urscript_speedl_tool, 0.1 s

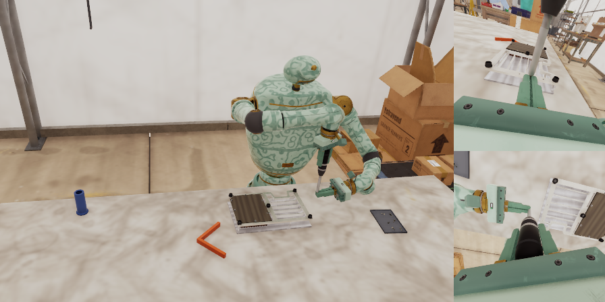R 425 773 1321, -1 100 0, -81 0 -59, 34. L 435 934 1323, -97 15 -20, -20 0 98, 2. Base. Camera 1013, 2 49 87, 100 -4 0

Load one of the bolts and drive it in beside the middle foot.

speedl(in_tool([-0.001, 0.006, -0.001, -0.02, -0.02, 0.88]), a=5) # right
rq_move(255) # right
speedl(in_tool([0.000, 0.000, 0.000, 0.00, 0.00, 0.00]), a=5) # left
rq_move(255) # left
set_base([0.000, 0.000, 0.00])
